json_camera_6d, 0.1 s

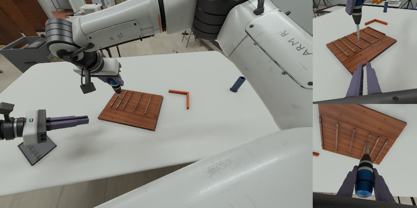R -183 -97 476, 3 14 99, -100 -3 3, 37. L -317 70 462, 69 -3 72, 63 52 -58, 9. Base. Head -20 50. Camera 491, 0 -64 -77
{"right": {"position": [-0.183, -0.097, 0.476], "rotation": [-0.038, 0.990, -0.135, -0.999, -0.035, 0.030], "gripper": 0.037}, "left": {"position": [-0.317, 0.070, 0.462], "rotation": [0.361, -0.852, -0.380, 0.625, 0.523, -0.579], "gripper": 0.009}, "base": [0.000, 0.000, 0.000], "head": [-0.348, 0.874]}

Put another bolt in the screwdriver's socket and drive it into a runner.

{"right": {"position": [-0.184, -0.093, 0.482], "rotation": [-0.040, 0.990, -0.133, -0.999, -0.036, 0.029], "gripper": 0.027}, "left": {"position": [-0.359, 0.077, 0.464], "rotation": [0.438, -0.868, -0.233, 0.659, 0.486, -0.574], "gripper": 0.007}, "base": [0.000, 0.000, 0.000], "head": [-0.348, 0.874]}
